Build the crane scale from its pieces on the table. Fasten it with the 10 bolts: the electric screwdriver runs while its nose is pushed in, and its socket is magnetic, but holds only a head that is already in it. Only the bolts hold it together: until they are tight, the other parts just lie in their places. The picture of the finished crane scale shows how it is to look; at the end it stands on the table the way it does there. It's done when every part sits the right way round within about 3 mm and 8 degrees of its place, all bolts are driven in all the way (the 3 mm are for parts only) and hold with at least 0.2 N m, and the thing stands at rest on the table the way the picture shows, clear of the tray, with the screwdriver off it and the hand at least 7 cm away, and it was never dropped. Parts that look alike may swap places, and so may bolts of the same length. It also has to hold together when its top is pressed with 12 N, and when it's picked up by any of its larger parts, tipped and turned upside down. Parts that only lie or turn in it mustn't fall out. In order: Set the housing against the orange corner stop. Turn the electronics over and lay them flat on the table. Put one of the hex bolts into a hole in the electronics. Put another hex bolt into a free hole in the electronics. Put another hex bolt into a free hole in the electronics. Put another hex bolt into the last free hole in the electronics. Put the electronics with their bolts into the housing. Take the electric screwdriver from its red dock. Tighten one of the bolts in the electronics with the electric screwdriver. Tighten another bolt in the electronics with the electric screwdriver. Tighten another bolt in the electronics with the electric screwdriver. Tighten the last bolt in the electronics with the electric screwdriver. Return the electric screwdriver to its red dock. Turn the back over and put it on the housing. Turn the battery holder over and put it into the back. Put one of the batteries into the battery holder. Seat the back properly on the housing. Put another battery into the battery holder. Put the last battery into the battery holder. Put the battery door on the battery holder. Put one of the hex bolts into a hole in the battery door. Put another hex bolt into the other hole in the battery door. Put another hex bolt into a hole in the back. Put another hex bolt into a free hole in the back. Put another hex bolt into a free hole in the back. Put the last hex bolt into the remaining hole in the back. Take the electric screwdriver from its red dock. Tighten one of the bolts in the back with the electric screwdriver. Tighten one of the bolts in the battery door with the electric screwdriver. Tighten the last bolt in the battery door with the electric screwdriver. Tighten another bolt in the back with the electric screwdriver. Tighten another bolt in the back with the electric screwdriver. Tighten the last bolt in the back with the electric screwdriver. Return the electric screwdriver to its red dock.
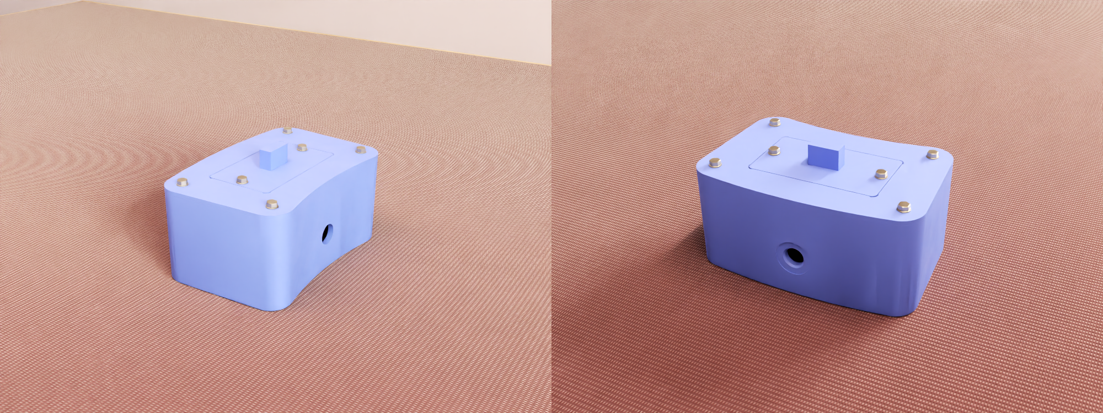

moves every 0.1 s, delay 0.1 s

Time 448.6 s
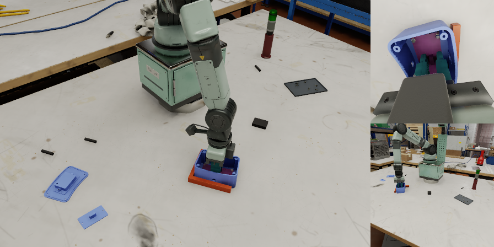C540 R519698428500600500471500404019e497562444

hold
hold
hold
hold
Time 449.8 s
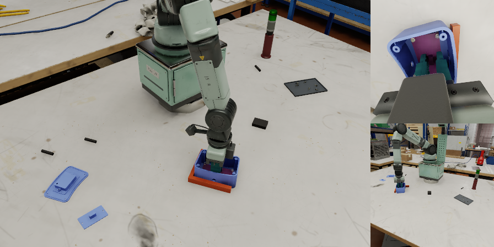C540 R519698428500600500471500404019e497562444

hold
hold
hold
hold
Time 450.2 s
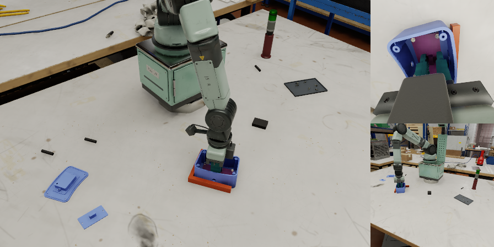C540 R519698428500600500471500404019e497562444

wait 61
R500497500
R500491500
R500480500
R500467501
R501457501
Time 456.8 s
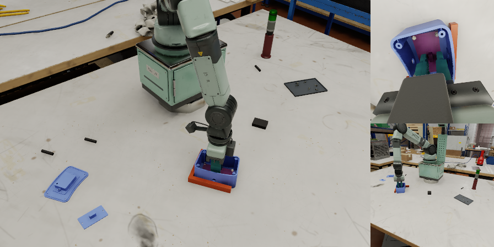C540 R519694428500600500471500404019e494559446

R504453501e473471520
R508449504501500500533
R512449509
R518453515
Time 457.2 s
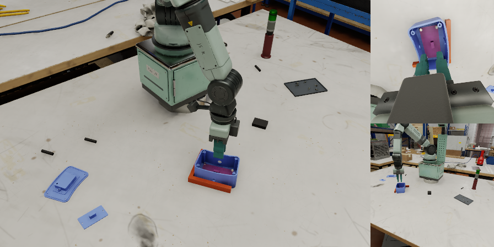C540 R521674428501600500471500404019e485546455

R522459522
R525463526
R526467529
R527470531
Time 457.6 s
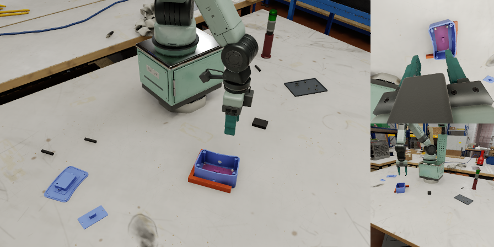C540 R530655437500600500471500404052e486534467

R528473535
R530477538
R530482540
R530486540500501499500
